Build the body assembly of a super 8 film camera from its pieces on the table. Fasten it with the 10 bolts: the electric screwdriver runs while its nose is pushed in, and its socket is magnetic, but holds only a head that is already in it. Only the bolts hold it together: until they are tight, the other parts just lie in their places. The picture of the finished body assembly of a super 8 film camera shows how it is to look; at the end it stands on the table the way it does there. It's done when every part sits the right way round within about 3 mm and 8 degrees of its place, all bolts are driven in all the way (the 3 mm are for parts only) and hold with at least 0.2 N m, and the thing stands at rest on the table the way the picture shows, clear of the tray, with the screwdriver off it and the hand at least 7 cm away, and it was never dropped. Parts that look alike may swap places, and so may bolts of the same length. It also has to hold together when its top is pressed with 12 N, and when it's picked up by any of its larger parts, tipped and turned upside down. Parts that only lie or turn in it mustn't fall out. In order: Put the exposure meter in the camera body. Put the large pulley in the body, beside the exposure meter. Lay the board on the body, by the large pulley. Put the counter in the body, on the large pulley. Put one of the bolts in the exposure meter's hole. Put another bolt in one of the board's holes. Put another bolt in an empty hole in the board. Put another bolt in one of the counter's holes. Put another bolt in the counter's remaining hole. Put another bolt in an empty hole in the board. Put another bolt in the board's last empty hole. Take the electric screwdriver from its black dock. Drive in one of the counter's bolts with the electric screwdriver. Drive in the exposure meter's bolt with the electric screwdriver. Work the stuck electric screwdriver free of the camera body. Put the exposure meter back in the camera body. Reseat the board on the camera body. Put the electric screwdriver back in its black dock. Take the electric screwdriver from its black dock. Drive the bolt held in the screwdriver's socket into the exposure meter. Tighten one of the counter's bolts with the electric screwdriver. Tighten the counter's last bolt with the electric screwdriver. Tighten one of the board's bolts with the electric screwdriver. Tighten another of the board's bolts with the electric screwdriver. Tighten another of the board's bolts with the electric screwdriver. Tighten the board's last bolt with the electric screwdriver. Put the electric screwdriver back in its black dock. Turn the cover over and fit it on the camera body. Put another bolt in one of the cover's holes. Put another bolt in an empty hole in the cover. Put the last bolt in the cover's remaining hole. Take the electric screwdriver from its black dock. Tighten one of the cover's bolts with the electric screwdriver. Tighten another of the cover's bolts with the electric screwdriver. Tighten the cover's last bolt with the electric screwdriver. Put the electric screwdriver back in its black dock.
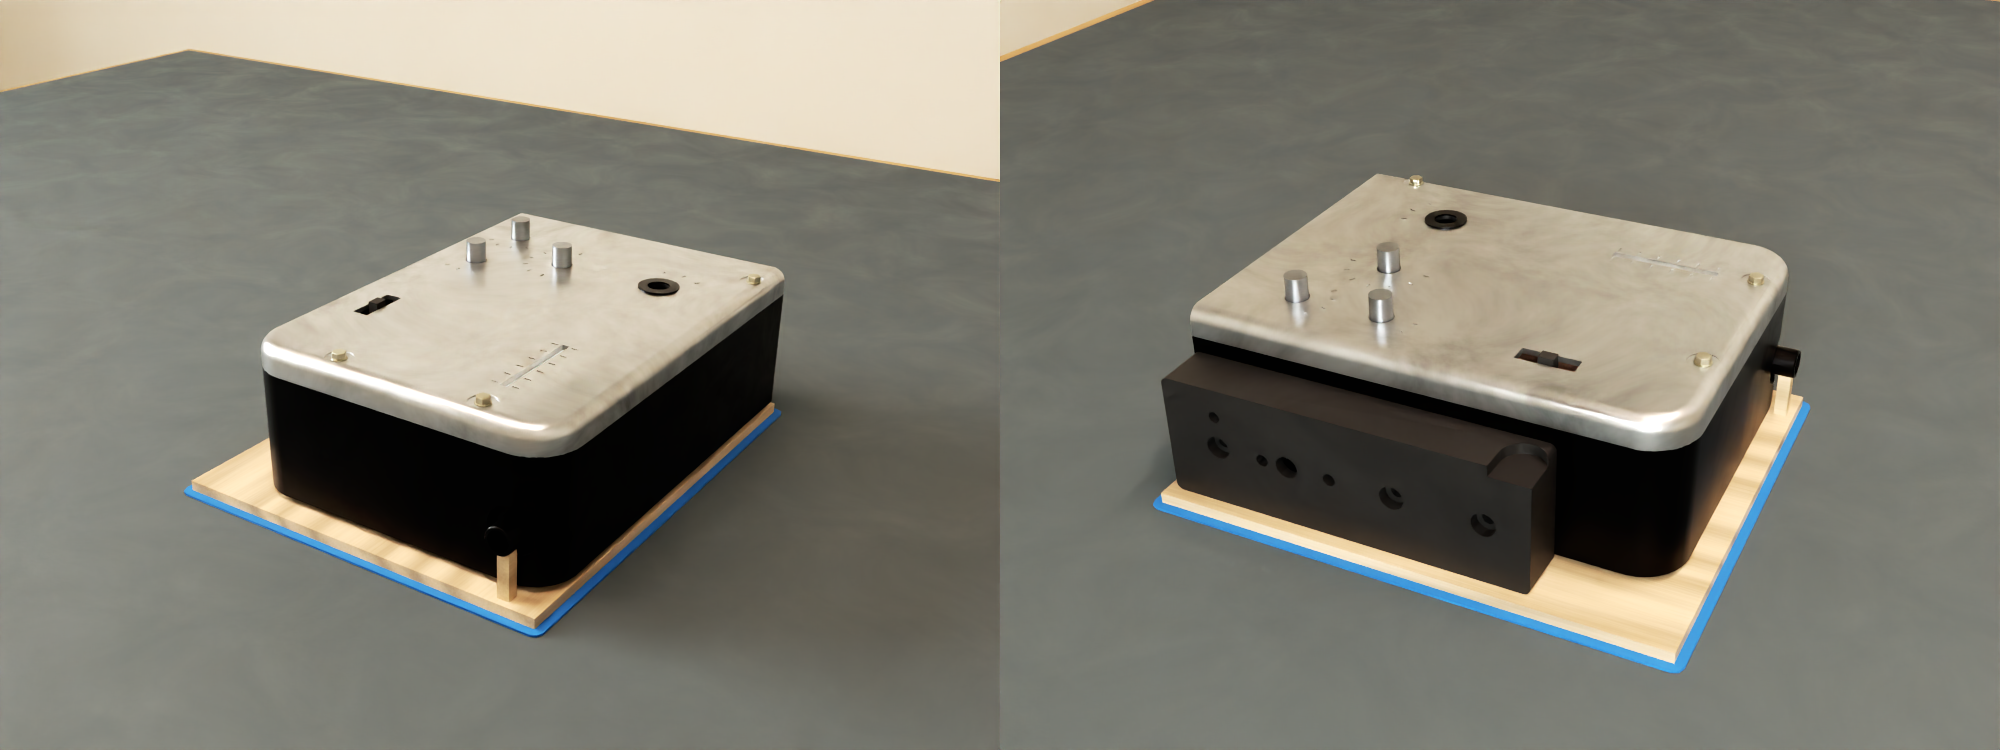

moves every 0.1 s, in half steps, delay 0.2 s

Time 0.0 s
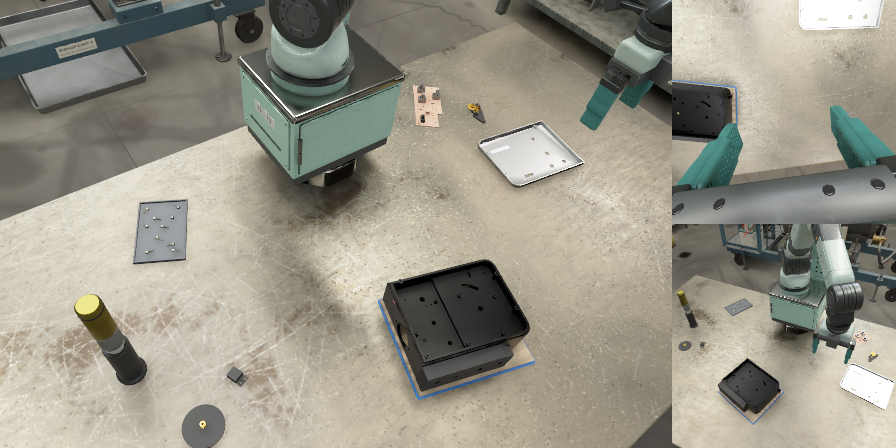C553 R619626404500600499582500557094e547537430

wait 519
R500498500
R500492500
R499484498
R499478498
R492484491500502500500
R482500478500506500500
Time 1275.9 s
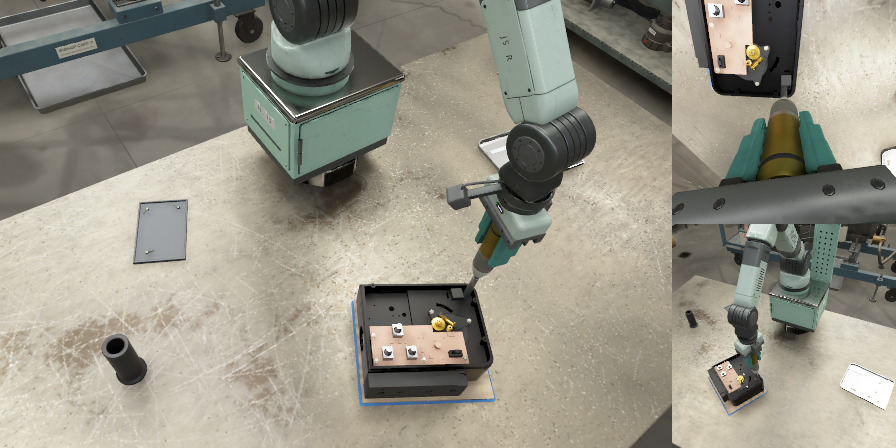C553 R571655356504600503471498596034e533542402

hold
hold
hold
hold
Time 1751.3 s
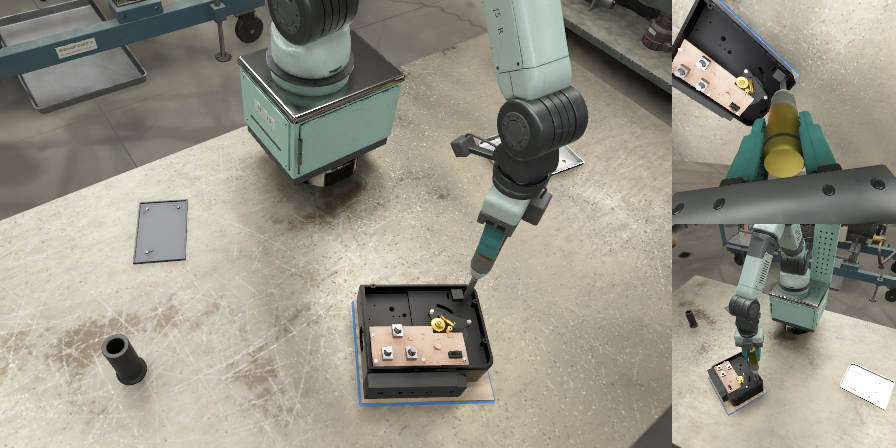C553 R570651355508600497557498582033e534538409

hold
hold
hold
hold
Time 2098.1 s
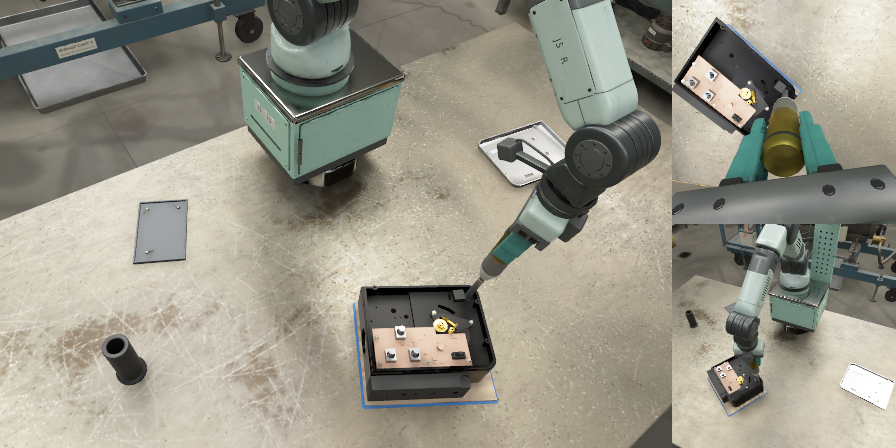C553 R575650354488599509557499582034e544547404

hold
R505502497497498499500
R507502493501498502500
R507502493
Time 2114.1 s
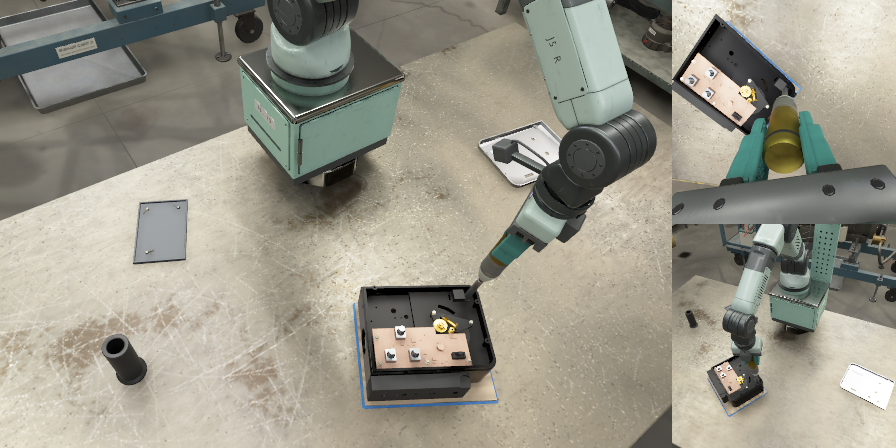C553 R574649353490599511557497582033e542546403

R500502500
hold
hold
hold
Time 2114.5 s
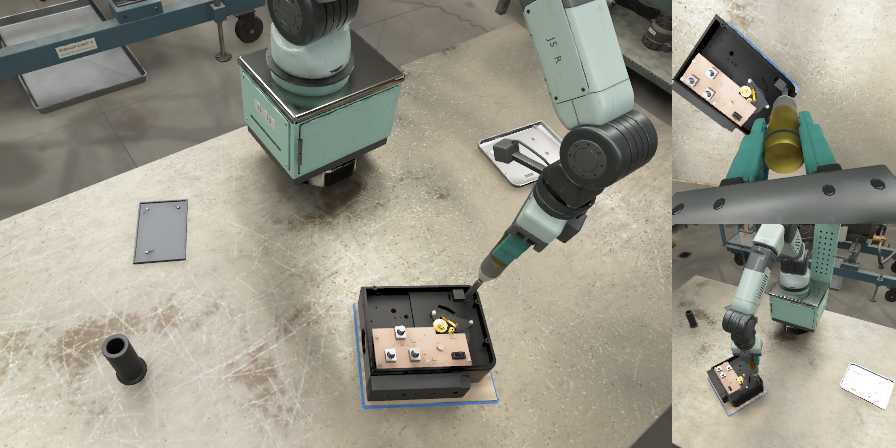C553 R574649353490599511557497582033e542546403

R499502498503500498500
hold
R500502500
hold
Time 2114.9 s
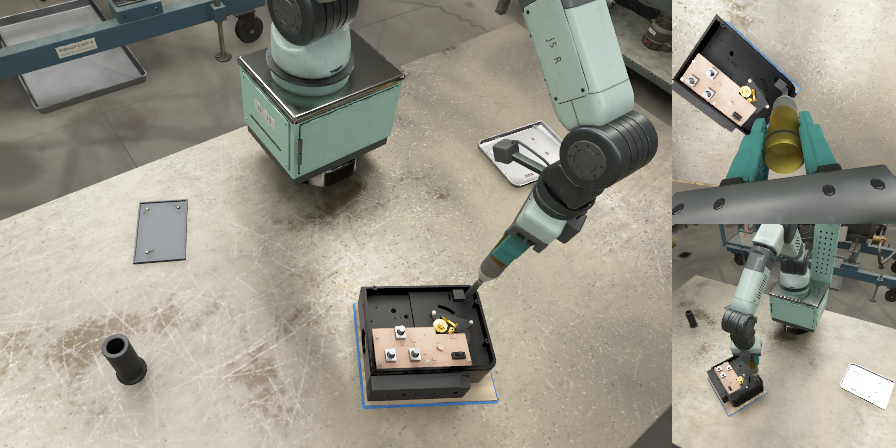C553 R574649352490599511556496582033e542547403

hold
hold
hold
R500502500
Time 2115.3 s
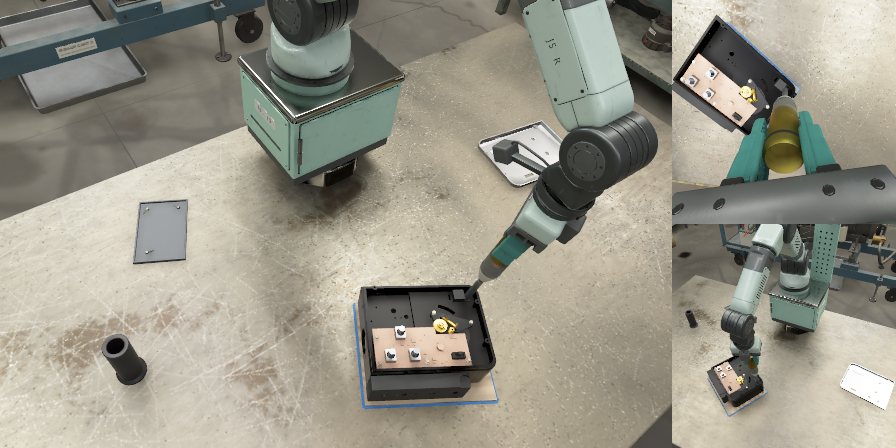C553 R574649352490599511556496583033e542547403

hold
hold
hold
hold
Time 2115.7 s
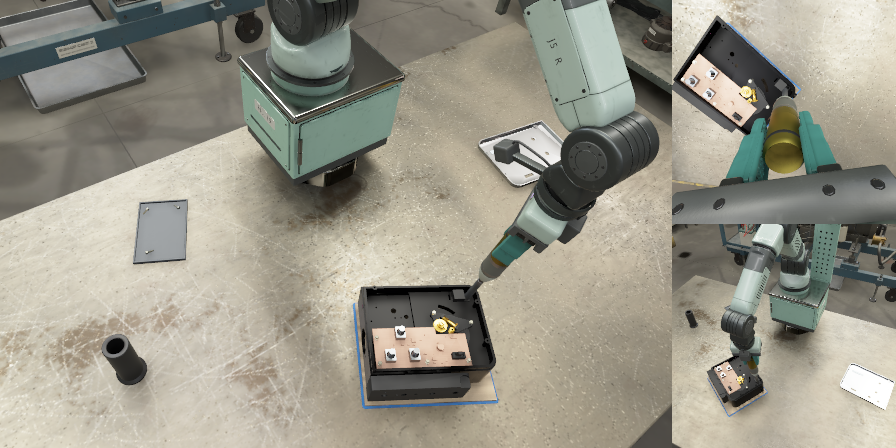C553 R574649353490599512556496583033e542547403

hold
hold
hold
hold
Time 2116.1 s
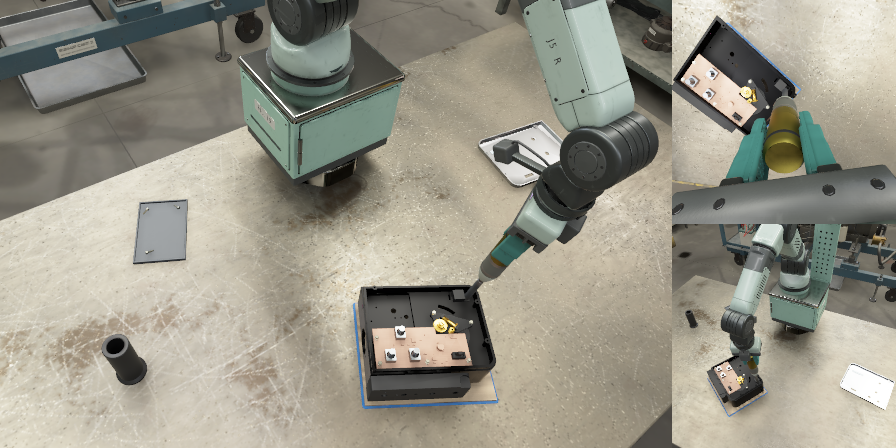C553 R574649353490599512556496582033e542547403

hold
hold
hold
hold
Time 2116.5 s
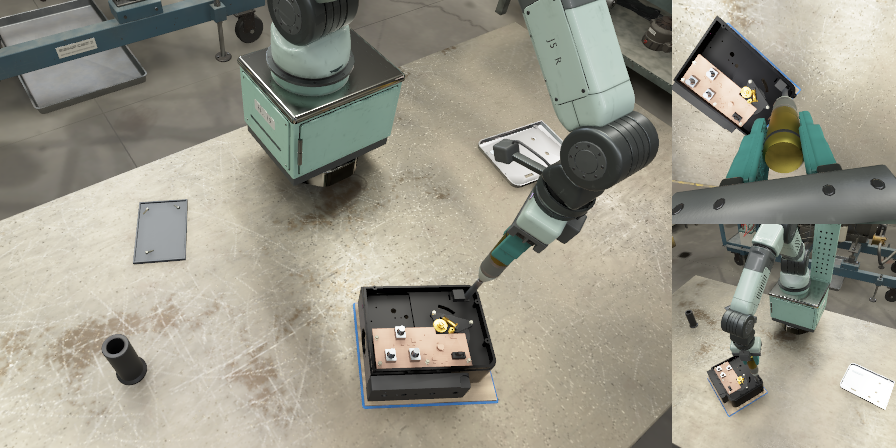C553 R574649352490599512556496582033e542547403

hold
hold
hold
hold
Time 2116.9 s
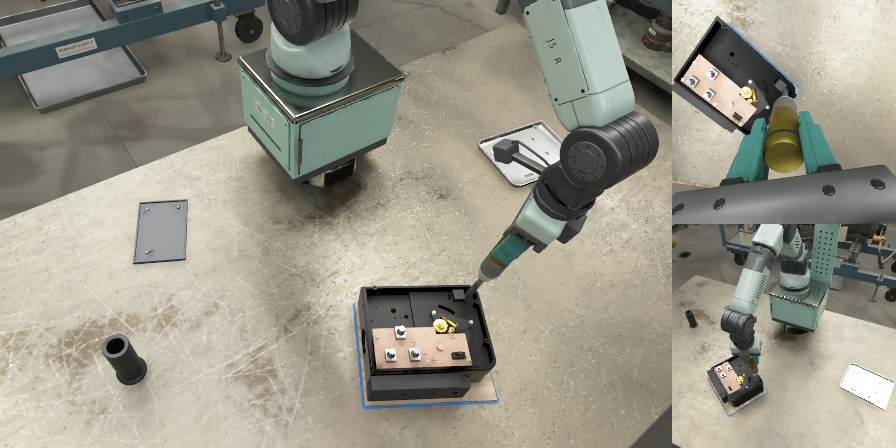C553 R574649352490599512556496582033e542547403

hold
hold
hold
hold
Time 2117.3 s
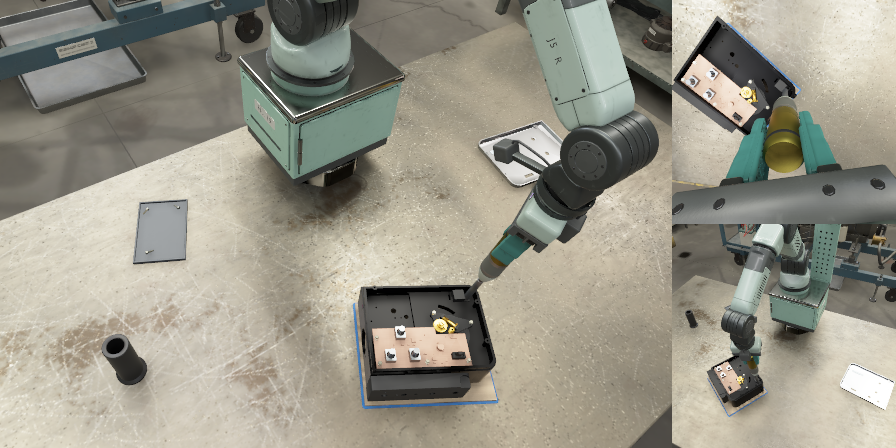C553 R574649353489599512556496582033e542547403

hold
hold
hold
hold
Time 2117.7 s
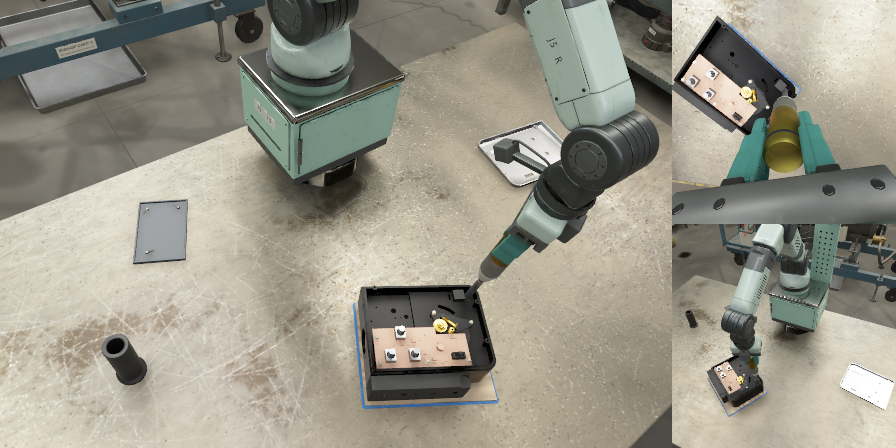C553 R574649352490599512556496582033e542547403

hold
hold
hold
hold
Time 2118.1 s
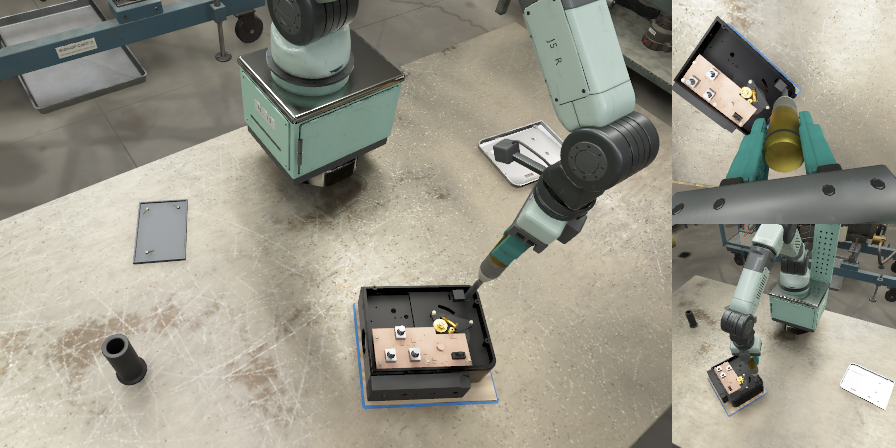C553 R574649353489599512556496582033e542547403

hold
hold
hold
hold
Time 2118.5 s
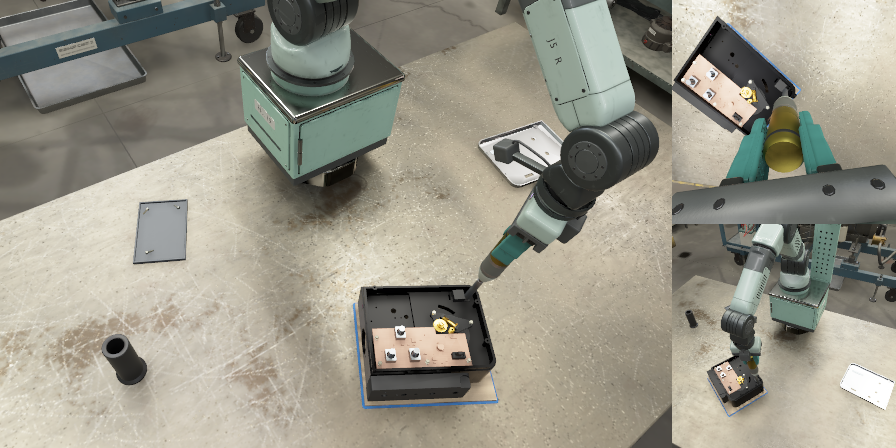C553 R574649352489599512556496582033e542547403

hold
hold
hold
hold
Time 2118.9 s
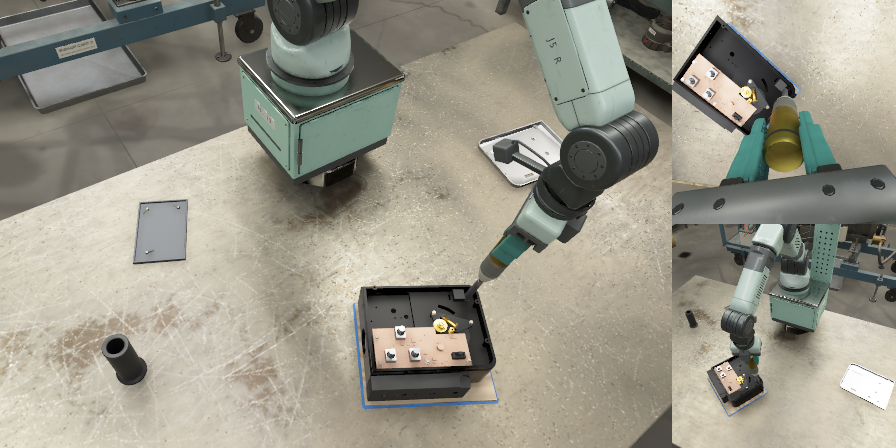C553 R574649352490599512556496582033e542547403

hold
hold
hold
hold
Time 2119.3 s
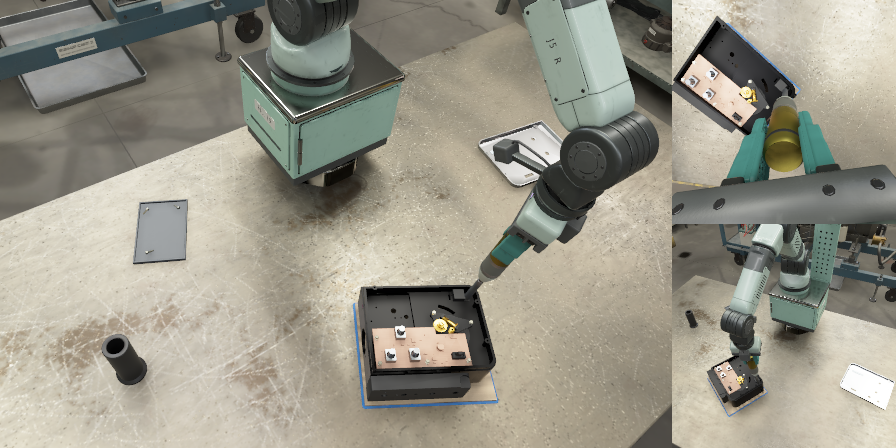C553 R574649352490599512556496582033e542547403

hold
hold
hold
hold
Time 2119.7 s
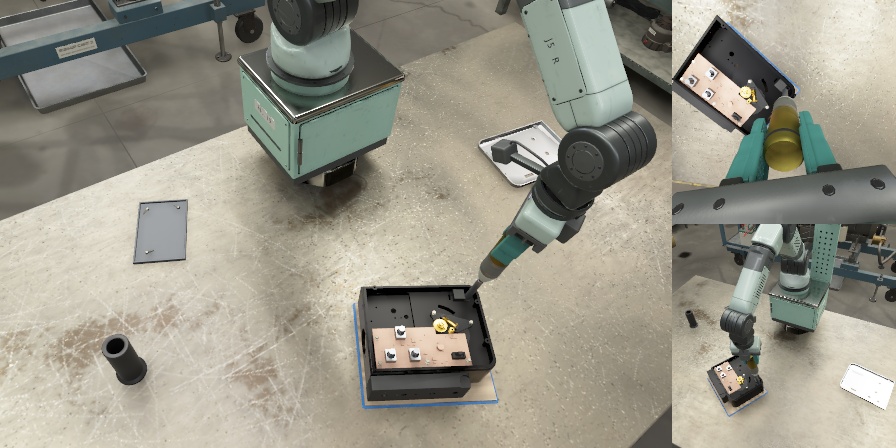C553 R574649353490599512556495583033e542547403

hold
hold
hold
hold
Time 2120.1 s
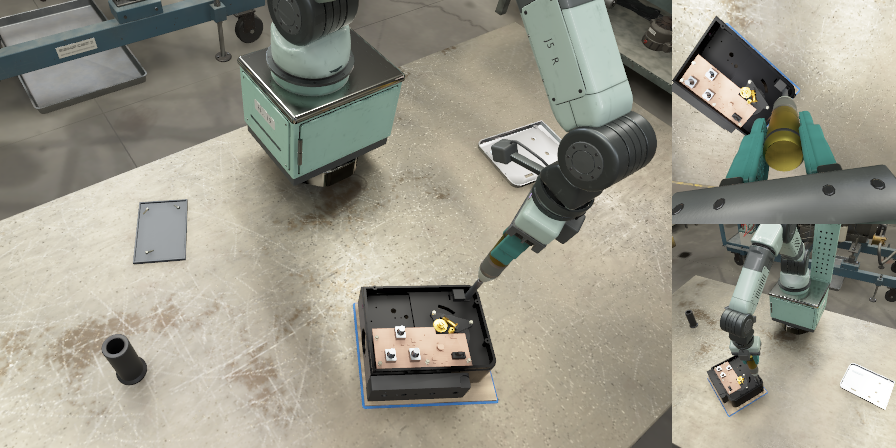C553 R574649352491599512557495582033e542547403

R502502499
R500500500499500498500
R497500499498500497500
hold
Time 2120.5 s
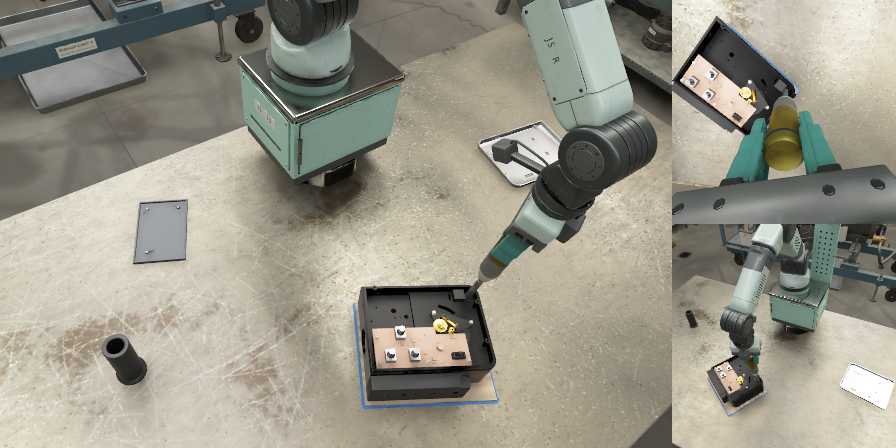C553 R574648353491599512557495582033e541546403

hold
hold
hold
hold
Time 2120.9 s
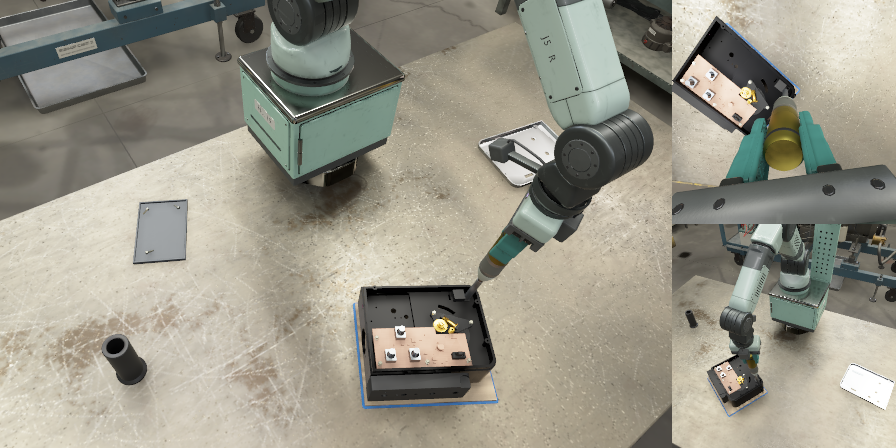C553 R573648353491599512556495582033e541546403

hold
hold
hold
R502504499497500499509
